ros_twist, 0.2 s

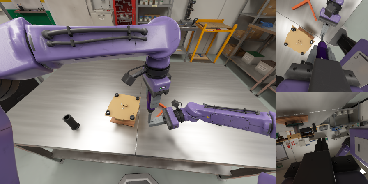R 373 -80 117, -9 96 -28, -100 -10 0, 3. L 372 -67 293, 0 0 -100, -97 -25 0, 34. Base. Head -3 45. Camera 132 -4 582, 71 -3 -71, -5 -100 0

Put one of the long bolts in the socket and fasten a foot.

right_twist: {linear: {x: 0.001, y: -0.001, z: -0.003}, angular: {x: 0.00, y: 0.00, z: 0.00}}
right_gripper: {position: 0.014}
left_twist: {linear: {x: 0.000, y: 0.000, z: 0.000}, angular: {x: 0.00, y: 0.00, z: 0.00}}
left_gripper: {position: 0.024}
cmd_vel: {linear: {x: 0.000, y: 0.000}, angular: {z: 0.00}}
head: {pan: 0.00, tilt: 0.00}
